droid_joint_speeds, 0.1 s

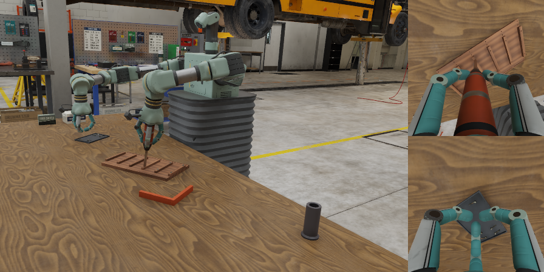R joints 81 22 -85 55 -130 104 -55, 641 -195 44, 0 0 -100, -56 -83 0, 14, tips 0 -15 132, 13 7 132, -13 7 132. L joints 108 53 -121 79 -86 84 -67, 547 362 128, 2 -26 -97, 50 -83 23, 26, tips 0 21 145, 18 -10 145, -18 -10 145. Torso joints 291. Base. Camera 1074 1505 502, -54 -80 -27, -83 55 4

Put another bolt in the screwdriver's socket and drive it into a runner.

[0.00, 0.00, 0.00, 0.00, 0.00, 0.00, 0.00, 0.90, 0.000, 0.000, 0.000, 0.000, 0.000, 0.000, 0.000, 0.000, 0.000, -0.12, 0.03, 0.08, -0.24, 0.20, 0.10, -0.33, 0.93, 0.000, 0.000, 0.000, 0.000, 0.000, 0.000, 0.000, 0.000, 0.000, 0.000, 0.000, 0.000, 0.00]
